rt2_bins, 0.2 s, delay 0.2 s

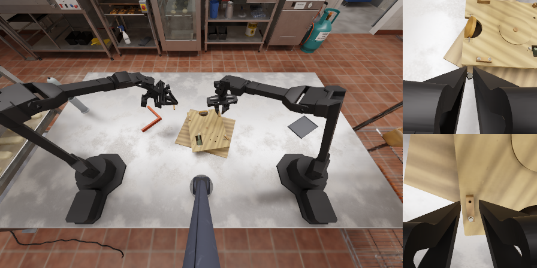R 382 -102 827, 0 0 -100, -16 99 0, 20. L 387 132 899, 9 -64 -77, -99 -16 2, 6. Head 0 60. Camera -93 0 1412, 50 0 -87, 0 -100 0

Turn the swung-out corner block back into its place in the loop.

0 128 128 129 128 128 128 182 128 128 128 128 128 128 255 128 128
